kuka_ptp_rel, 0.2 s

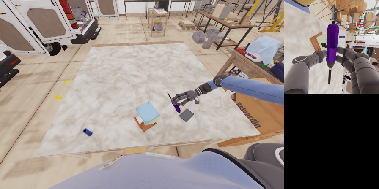R joints 57 76 -81 110 -48 41 33, 545 -316 294, -16 85 -51, 3 52 85, 24, tips 0 -24 176, 15 22 177, -15 22 178. Torso joints 909. Base. Head -4 51. Camera 131 -15 958, 62 -4 -78, -7 -100 -1

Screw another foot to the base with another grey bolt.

PTP_REL {A1 -0.45, A2 -2.02, A3 1.50, A4 -0.50, A5 -2.28, A6 3.91, A7 11.37}
GRIP(9.0)
